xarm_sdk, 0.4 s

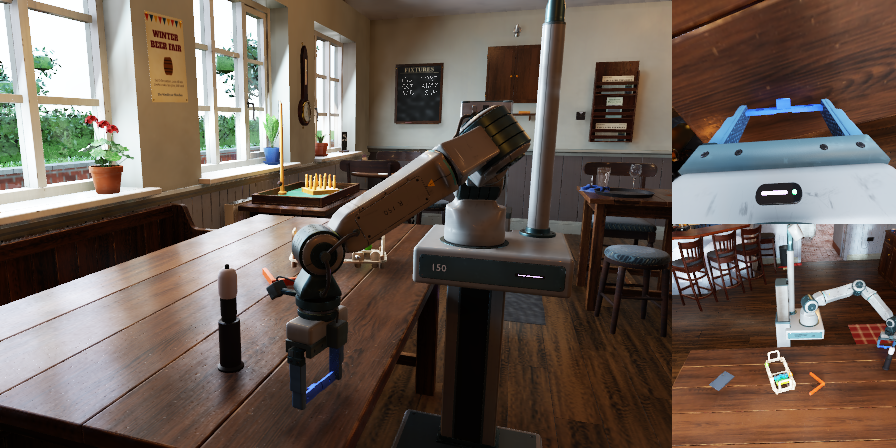R 636 -185 33, 0 0 -100, -98 19 0, 98. Base. Camera 1333 97 444, -92 -33 -19, -34 94 0
arm.set_servo_cartesian([635.9, -184.7, 32.7, -179.9, 0.0, -100.8])
arm.set_gripper_position(754)
base.move(0.0, 0.0, 0.0)

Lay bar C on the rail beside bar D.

arm.set_servo_cartesian([634.1, -183.0, 35.2, -179.8, 0.0, -129.0])
arm.set_gripper_position(726)
